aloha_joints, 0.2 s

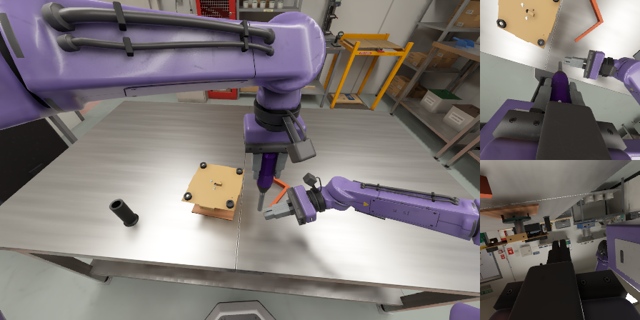R joints 116 71 43 125 6 -49 88, 376 -97 113, -10 95 -30, -100 -10 0, 3. L joints 156 0 61 86 9 -99 91, 371 -70 309, 0 0 -100, 0 -100 0, 34. Torso joints 625. Base. Head -3 45. Camera 132 -4 584, 71 -3 -71, -5 -100 0
[2.717, -0.006, 1.058, 1.503, 0.158, -1.720, 1.595, 0.36, 2.018, 1.246, 0.748, 2.175, 0.102, -0.851, 1.530, 0.03, 0.625, 0.000, 0.000, 0.000, -0.046, 0.786]

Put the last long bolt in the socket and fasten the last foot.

[2.719, -0.006, 1.059, 1.502, 0.159, -1.722, 1.595, 0.25, 1.974, 1.218, 0.779, 2.187, 0.139, -0.803, 1.458, 0.00, 0.625, 0.000, 0.000, 0.000, -0.049, 0.786]
